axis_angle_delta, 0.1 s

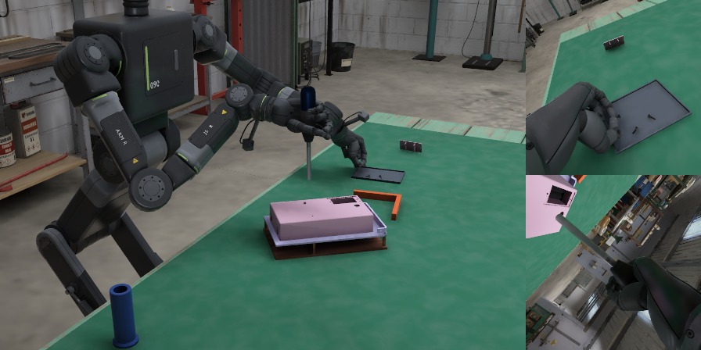R 528 -14 280, 86 -50 -7, 49 86 -13, 0, tips 16 49 122, 23 58 124, 6 52 124, -10 38 75, -22 36 73. L 450 467 21, 34 2 -94, 6 -100 0, 0, tips 18 -39 106, 19 -51 108, 6 -45 63, -10 -43 56, -22 -41 51. Base. Camera 1086 -1271 719, -46 81 -37, 87 49 -1

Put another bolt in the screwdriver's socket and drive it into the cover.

right position: 0.5 3.2 0.2; rotation: 0.91 -0.42 0.00 10.6; gripper: 0.0; thumb: -0.1 0.9 -0.4; index: -0.1 -0.4 -0.1; middle: 0.0 -0.4 -0.2; ring: 0.0 0.3 -0.9; little: 0.1 0.3 -1.3
left position: 0.4 -0.7 2.6; rotation: -0.46 0.69 -0.56 10.7; thumb: 0.1 -1.5 -0.9; index: 0.3 1.3 -1.0; middle: 0.0 0.0 0.0; ring: 0.0 0.0 0.0; little: 0.0 0.0 0.0
base: 0.0 0.0 0.0
